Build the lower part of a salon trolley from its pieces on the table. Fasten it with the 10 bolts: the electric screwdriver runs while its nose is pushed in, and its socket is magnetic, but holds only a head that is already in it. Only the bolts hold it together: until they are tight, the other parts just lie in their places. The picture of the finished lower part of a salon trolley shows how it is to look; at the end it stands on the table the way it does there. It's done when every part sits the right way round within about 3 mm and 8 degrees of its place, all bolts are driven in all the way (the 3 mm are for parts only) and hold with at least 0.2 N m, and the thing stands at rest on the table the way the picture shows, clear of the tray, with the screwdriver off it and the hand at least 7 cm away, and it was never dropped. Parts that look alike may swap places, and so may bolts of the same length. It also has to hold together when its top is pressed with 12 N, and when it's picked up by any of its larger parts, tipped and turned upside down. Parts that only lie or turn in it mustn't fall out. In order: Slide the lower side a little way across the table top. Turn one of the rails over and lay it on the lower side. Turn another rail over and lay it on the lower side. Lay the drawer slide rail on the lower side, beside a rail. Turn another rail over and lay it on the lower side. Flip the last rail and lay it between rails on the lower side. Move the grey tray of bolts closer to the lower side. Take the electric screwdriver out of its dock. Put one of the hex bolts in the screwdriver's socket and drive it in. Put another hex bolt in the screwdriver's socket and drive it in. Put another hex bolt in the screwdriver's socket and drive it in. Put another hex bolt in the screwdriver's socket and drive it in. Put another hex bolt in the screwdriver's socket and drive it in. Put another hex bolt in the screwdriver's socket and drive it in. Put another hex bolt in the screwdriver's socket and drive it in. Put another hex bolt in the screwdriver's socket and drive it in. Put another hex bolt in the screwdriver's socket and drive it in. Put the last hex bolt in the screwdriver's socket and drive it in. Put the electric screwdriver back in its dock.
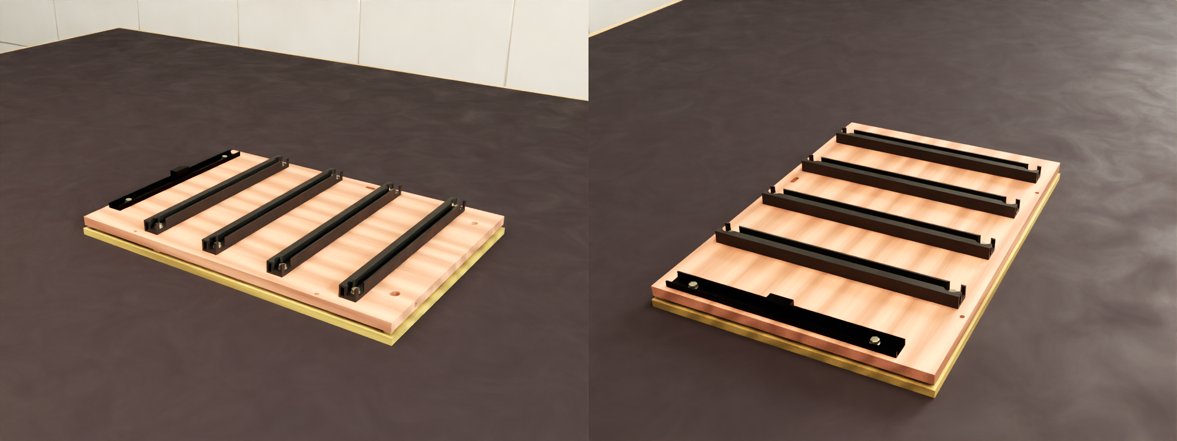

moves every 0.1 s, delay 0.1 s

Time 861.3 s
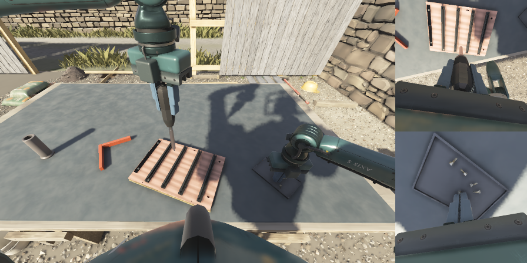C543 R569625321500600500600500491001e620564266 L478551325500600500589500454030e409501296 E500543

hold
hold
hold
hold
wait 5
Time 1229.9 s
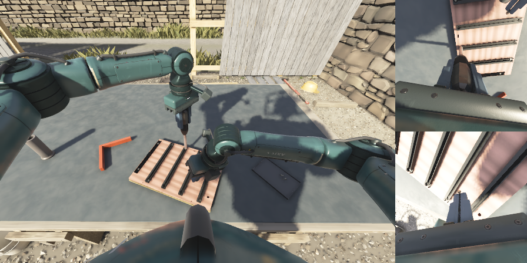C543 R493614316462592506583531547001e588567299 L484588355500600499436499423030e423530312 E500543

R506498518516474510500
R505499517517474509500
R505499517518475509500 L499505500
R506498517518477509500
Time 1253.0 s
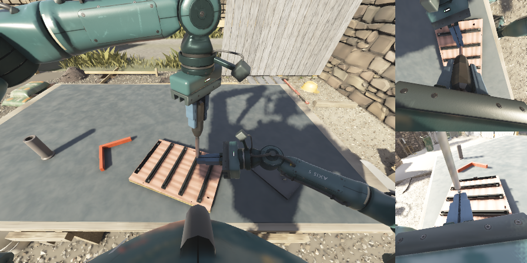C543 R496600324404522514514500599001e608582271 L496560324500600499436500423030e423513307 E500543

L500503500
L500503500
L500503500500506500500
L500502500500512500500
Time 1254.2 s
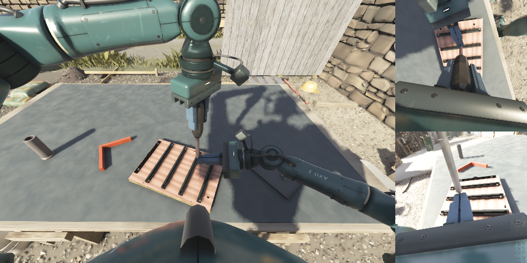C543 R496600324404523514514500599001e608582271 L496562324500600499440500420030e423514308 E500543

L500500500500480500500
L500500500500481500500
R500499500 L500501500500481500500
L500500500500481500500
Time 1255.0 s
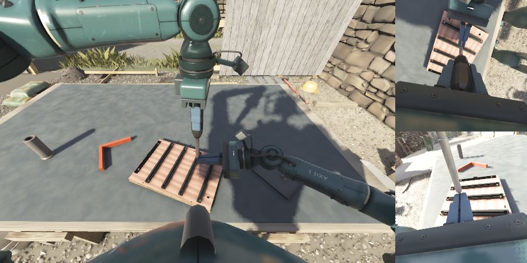C543 R496599324404523514514500599001e608582271 L496561324501600500488500401030e423511306 E500543

L500500500500481500500
L500500500500481500500
L500500500500481500500
L500500500500482500500
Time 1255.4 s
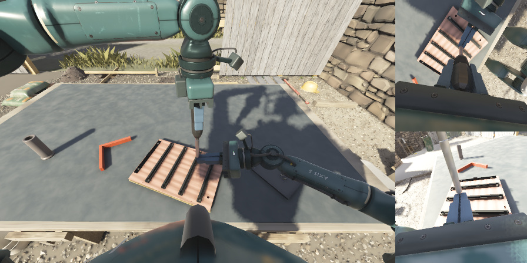C543 R496599325404522514514500599001e608582271 L496561325501600500516500401030e423509306 E500543

L500500500500492500500
L500500500500506500500e501498500
L500500500500510500500
hold
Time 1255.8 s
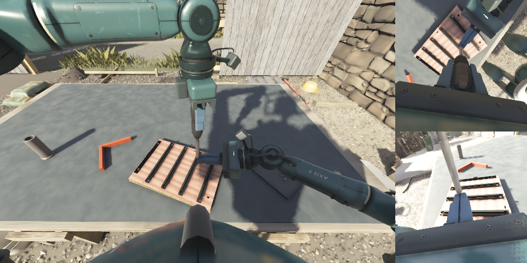C543 R496599324404522514514500599001e608582271 L496562325501600500520500402030e423509305 E500543

hold
hold
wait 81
R500500500500500500515
R500500500500500500508
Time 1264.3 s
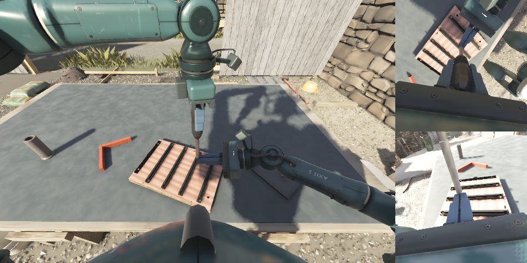C543 R496599324404522514514500599002e608582271 L496562325501600500519500402030e423509305 E500543

hold
hold
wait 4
R502500499
R506499499 L500498500
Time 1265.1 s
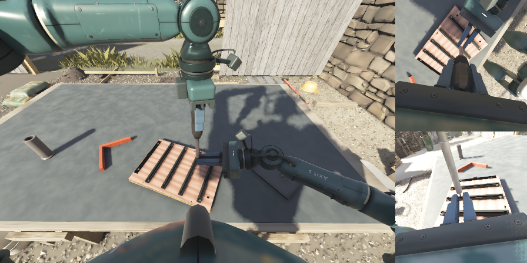C543 R496599325404522514514500599009e608582271 L496562325501600500519500402030e423509305 E500543

R512498499499501499507 L499497500
R521500499498502495500 L497497499
R530502500496504490500 L493500497
R539507502493506484500 L485505493
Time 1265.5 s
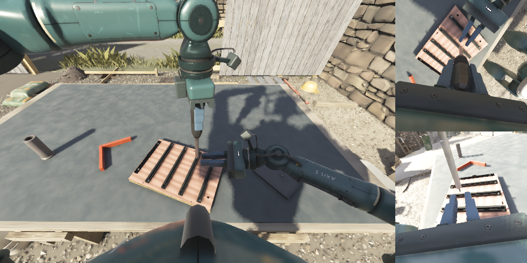C543 R501599324404525515516501599016e611579268 L496562325501600500519500402030e422509305 E500543

R546510503490508479500 L476511488
R550512504488510475500 L465518485
R552513504488511474500 L459522483e460510487
R554514504488511473500 L458524482
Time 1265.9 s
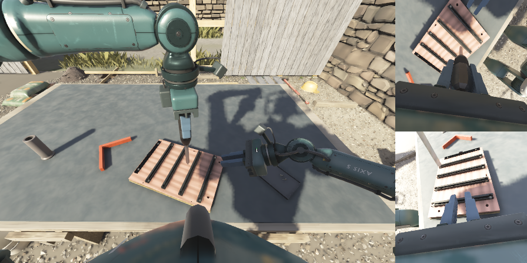C543 R522603325421557520530508595016e622560265 L484568319501600501519500402030e408512302 E500543

R555513502487511473500 L462524483
R555512502487511473500 L470525486
R555511502487510473500 L479524490
R555511501487510473500e499490508 L489520495
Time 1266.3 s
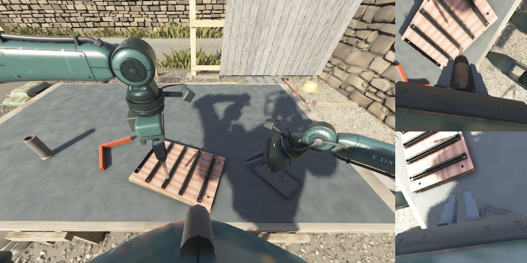C543 R545608326451586518548509587016e624553264 L470578313501600501519500402030e395518296 E500543

R554512500487510473500 L496515498e497505500
R551512501488510475500 L499509500
R544513500490508478500 L500504501
R531515500492506484500
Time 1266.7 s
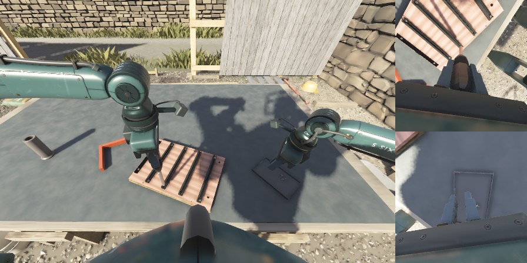C543 R566613327487599506563504578016e623551268 L467584312501600500519500402030e394520296 E500543

R519515499495503490500
R508512499497501495500
R502508499
R500504500
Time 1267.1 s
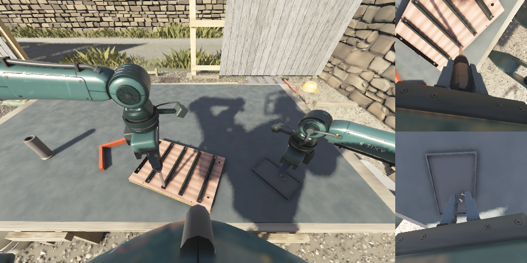C543 R574618327500600500566500575016e622552270 L468584312501600500519500402030e394520296 E500543

hold
hold
R499500500
hold
hold
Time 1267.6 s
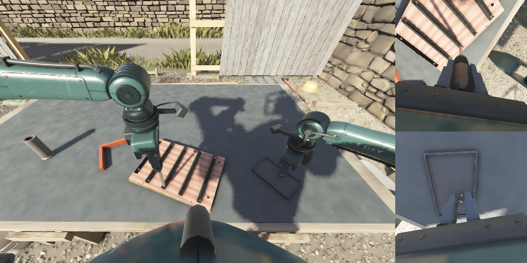C543 R574619327500600500566500575016e622553270 L468584312501600500519500402030e394520296 E500543

hold
hold
hold
hold
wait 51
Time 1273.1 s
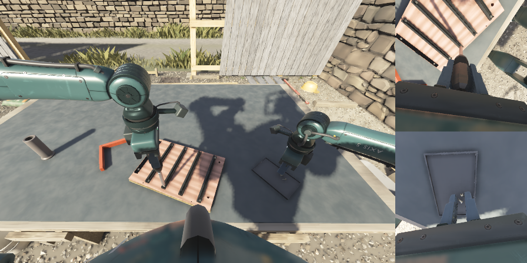C543 R573619327500600500566500575016e621553270 L468584312501600500519500402030e394520296 E500543

hold
hold
hold
hold
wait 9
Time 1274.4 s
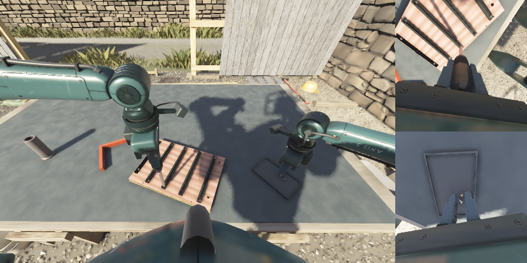C543 R573619327500600500566500575016e621553270 L468584312501600500519500402030e394520296 E500543

hold
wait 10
R500501500500500500496
R500505500500498500500 L501500499
R500510499500496500500 L501501499
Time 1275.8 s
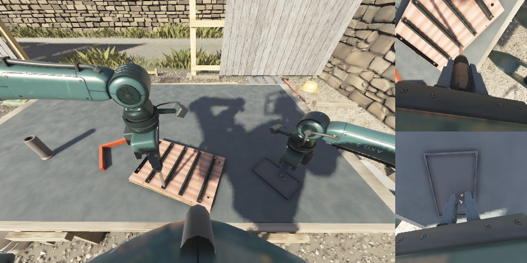C543 R573620327500600500566500575012e621553270 L468584312501600500519500402030e394520296 E500543

R500510499500496500500 L500503500
R500509500 L500504500
R500509500 L500503500
R500510500 L500502500
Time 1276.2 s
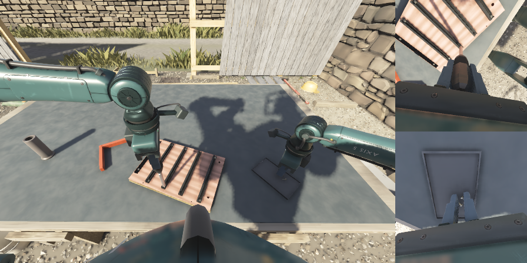C543 R573624327500600500563500578012e621554270 L468586312501600500519500402030e394521297 E500543

R500507500 L500501500
R500504500500500500495
hold
hold
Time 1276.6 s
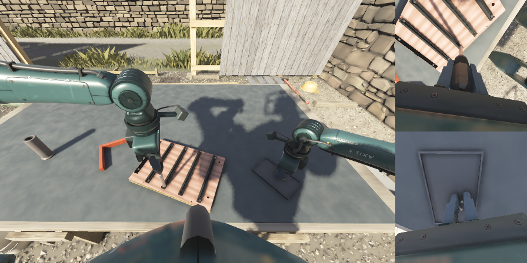C543 R573626327500600500563500578012e621555271 L468587312501600500519500402030e394521297 E500543

hold
hold
R501500500500500500497
hold
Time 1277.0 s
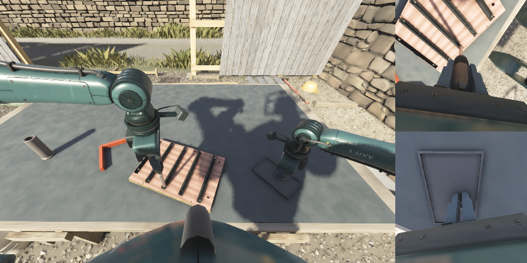C543 R573626327500600500563500578006e621555271 L468587312501600500519500402030e394521297 E500543

R500500500
R500500500500500500507
hold
hold
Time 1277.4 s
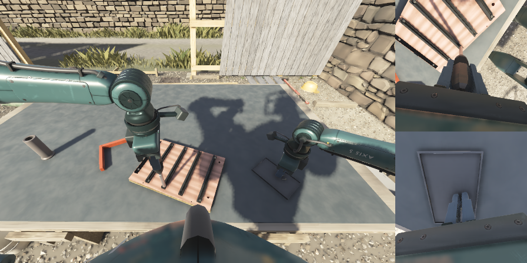C543 R574626327500600500563500578006e621555271 L468587312501600500519500402030e394521297 E500543

R499499500
R498499500
R495498502
R492498504
R490500506
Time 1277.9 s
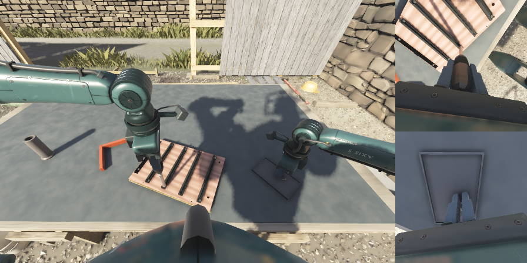C543 R573626327500600500563500578006e620555271 L468587312501600500519500402030e394521297 E500543

R490501506
R494502504
R497501502501500500514
R499501500501500500510
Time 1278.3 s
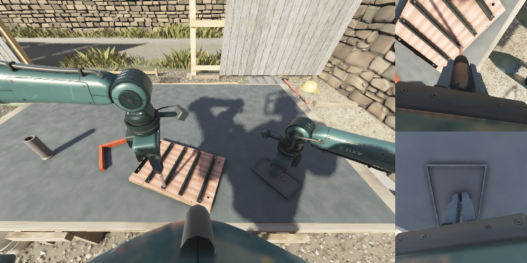C543 R569626329500600500563500578006e618556274 L468587312501600500519500402030e394521297 E500543

hold
hold
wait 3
R500498500
R501495500500499500500
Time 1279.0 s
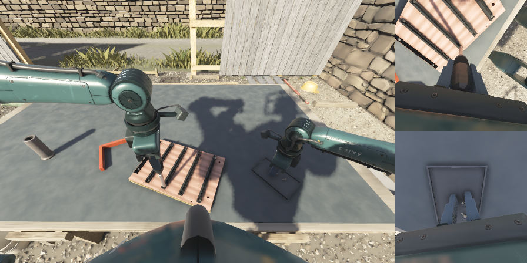C543 R569626329500600500563500578016e618557274 L468587312501600500519500402030e394521297 E500543

R502491500500494500500
R503489499500487500500
R505490499500478500500
R507493498499471500500
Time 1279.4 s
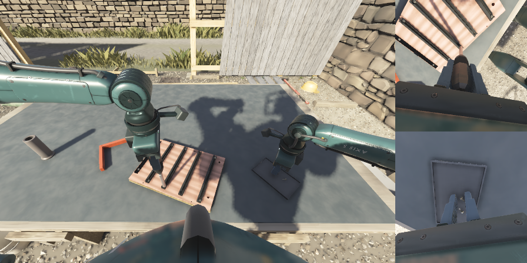C543 R570623329500600501552500585016e619555274 L468587312501600500519500402030e394521297 E500543

R508494498499469500500
R507495498500469500500
R505495499500474500500
R504497499500481500500
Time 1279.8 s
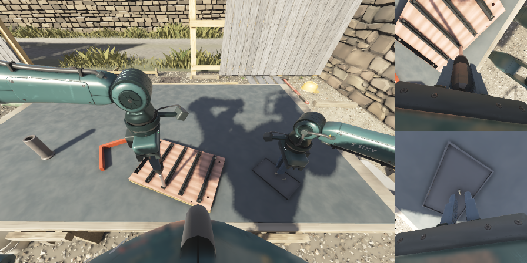C543 R573620328500600500507500600016e621553271 L468587312501600500519500402030e394521297 E500543

R503498500500490500500
hold
R500500500
hold
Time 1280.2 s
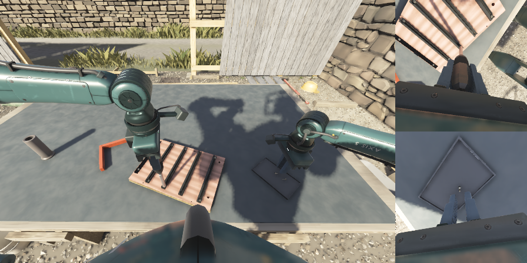C543 R574620328500600500498500600016e621553271 L468587312501600500519500402030e394521297 E500543

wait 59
R500500500500501500493
R500503499500507500500
R501505498500513500500
R501506497500516500500
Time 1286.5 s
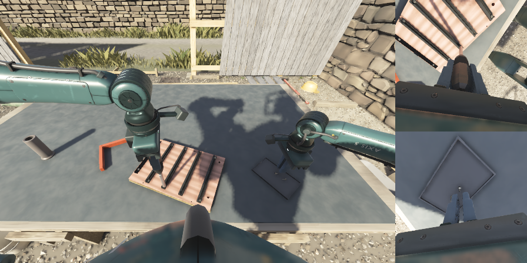C543 R574620328500600500502500600008e621553271 L468587312501600500519500402030e394521297 E500543

R501506498500516500500
R501508499500510500500
R501510499500504500500
R500509499
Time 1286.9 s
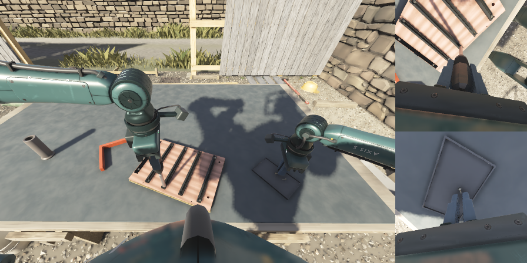C543 R574624327500600500522500597008e621554270 L468587312501600500519500402030e394521297 E500543

R500507500
R500505500
R500504500
hold
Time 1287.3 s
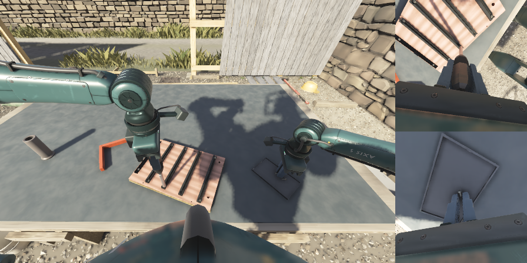C543 R574626327500600500523500597008e621555270 L468587312501600500519500402030e394521297 E500543

hold
R500501500500500500492
hold
hold
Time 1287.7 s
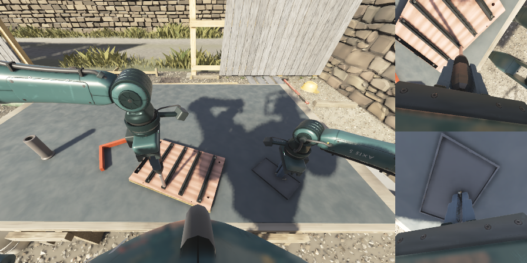C543 R574627327500600500523500597002e621555271 L468587312501600500519500402030e394521297 E500543

hold
hold
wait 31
R501498499 L500501500
R500494499 L500503500
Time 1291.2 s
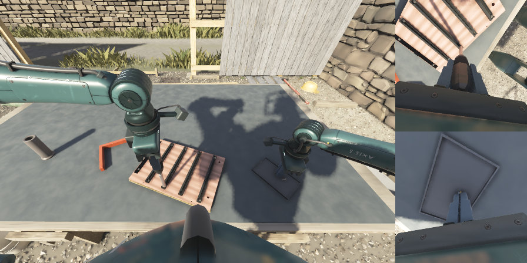C543 R574626327500600500523500597001e621555270 L468587312501600500519500402030e394521297 E500543

R497488500500499501500 L500504500
R492483501500499502500 L500504500
R481483502500498506500 L500505500
R469485503501496509500e497497508 L500505500
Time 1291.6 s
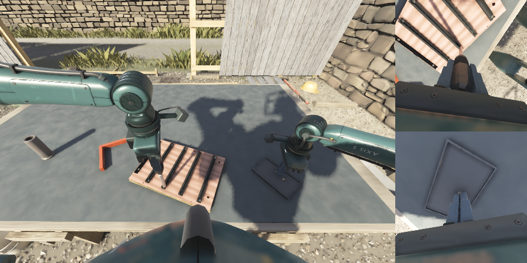C543 R570620327496600500521501598001e621554271 L468588312501600500519500402030e394522297 E500543

R458490502501494512500
R450493503500494515500 L500504500
R446495503500493516500
R446497503501493516500
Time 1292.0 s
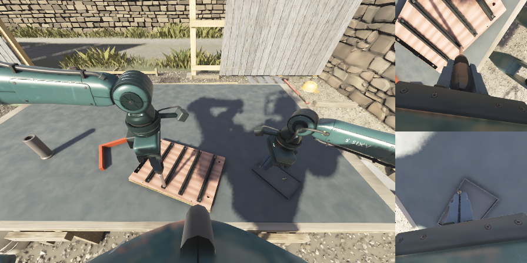C543 R554616328480598500514503599001e619554275 L468587312501600500519500402030e395522297 E500543

R447497503501493517500
R448496503501493517500 L499504500
R448496503501493516500
R447495503501493516500
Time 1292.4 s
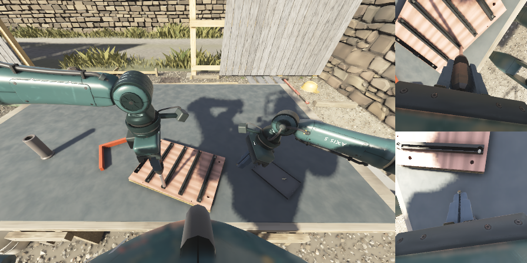C543 R529615329455589497501503600001e611561283 L468588312501600500519500402030e394522297 E500543

R447495502500494516500 L500504500
R448495502500494516500e479514514
R452498502501494515500
R459501502501495513500
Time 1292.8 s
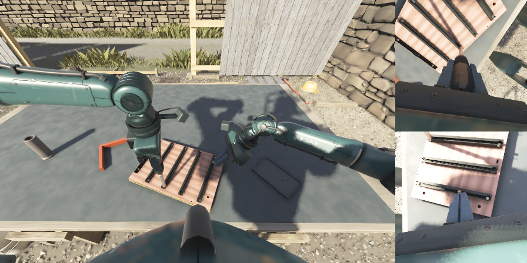C543 R510613330439579493492503600001e604566288 L468588312501600500519500402030e394522297 E500543

R470508501501496509500
R482514501501498506500
R492517500500499503500
R498516500 L500504500
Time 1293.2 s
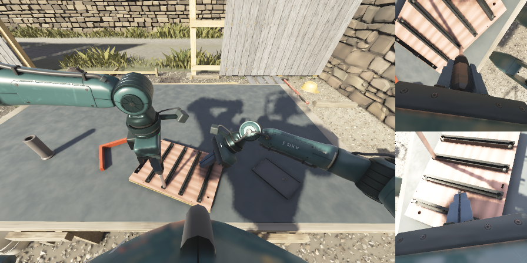C543 R499617331430571491487500599001e597573290 L468588312501600500519500402030e395522297 E500543

R500512501
R501509501
R500505500 L500504499
R501505500
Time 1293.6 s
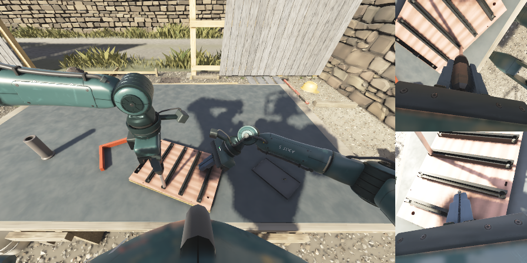C543 R498621331429570491487500599001e596575290 L468589313501600501519500402030e395522298 E500543

hold
L500504500
hold
hold
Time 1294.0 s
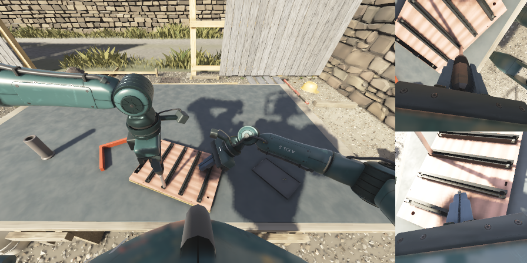C543 R499621331429570491487500599001e596575290 L468589312500600501519501402030e395522298 E500543

L500504500
hold
hold
L500504500
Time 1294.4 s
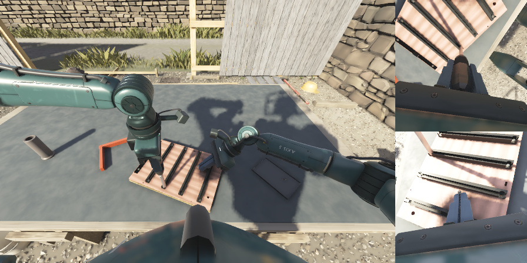C543 R499621331429570491487500599001e596575290 L468589313500600501519501402030e395522298 E500543

hold
hold
hold
hold
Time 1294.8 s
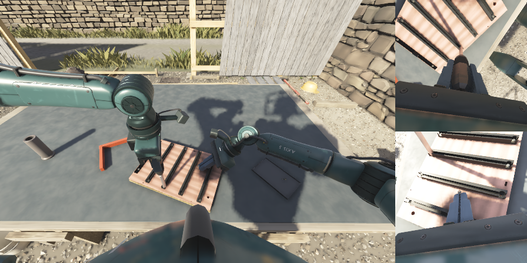C543 R499621331429570491487500599001e596575290 L468589313501600501520500402030e395522298 E500543

hold
hold
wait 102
L500503500
L500501500
